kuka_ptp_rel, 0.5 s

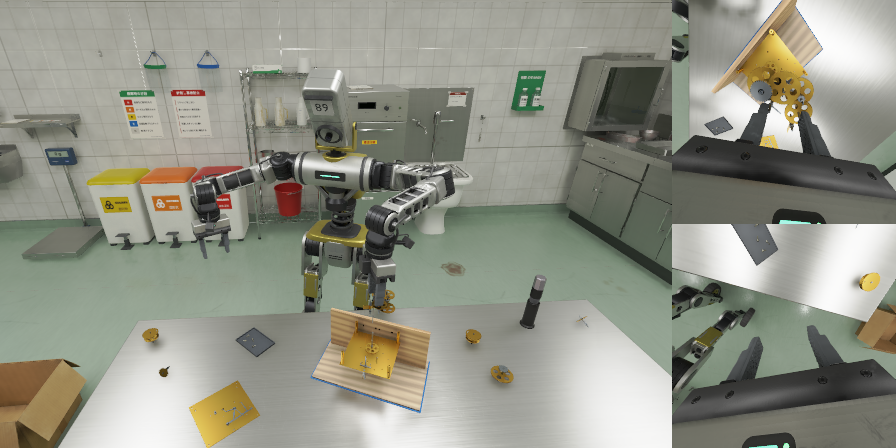R joints 63 58 -53 105 80 -107 -9, 430 -299 1038, -1 0 -100, 77 -64 -1, 63. L joints 108 37 -111 65 108 -86 147, 561 275 1089, 2 -2 -100, 85 52 1, 42. Torso joints 479. Base. Camera 1284 409 1650, -85 -28 -44, -31 95 0

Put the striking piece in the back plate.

L: PTP_REL {A1 -6.52, A2 2.05, A3 -0.65, A4 1.66, A5 -3.66, A6 6.57, A7 1.06}
L: GRIP(32.3)
